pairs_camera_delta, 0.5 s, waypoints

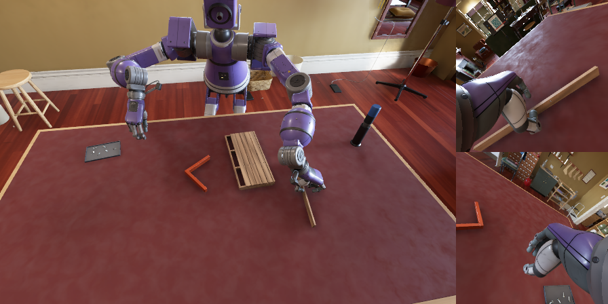R -346 -78 953, -2 68 73, -10 73 -68, 27, tips 15 26 125, 24 68 126, 7 68 126, -10 40 66. L 315 159 927, -2 68 73, -100 -1 -2, 18, tips 17 -24 106, 17 -71 108, 6 -43 74, -10 -40 66. Base. Camera 789, 2 -68 -73

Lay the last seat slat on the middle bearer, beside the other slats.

R: grip=-1 thumb thumb_x=+0 thumb_y=+0 thumb_z=+0 index index_x=+0 index_y=-1 index_z=+0 middle middle_x=+0 middle_y=+0 middle_z=+0 ring ring_x=+0 ring_y=+0 ring_z=+0 | L: position x=-4 y=+0 z=-1 thumb thumb_x=+0 thumb_y=+0 thumb_z=+0 middle middle_x=+0 middle_y=+0 middle_z=+0 ring ring_x=+0 ring_y=+0 ring_z=+0 | base forward=+0 left=+0 turn_left=+0.0
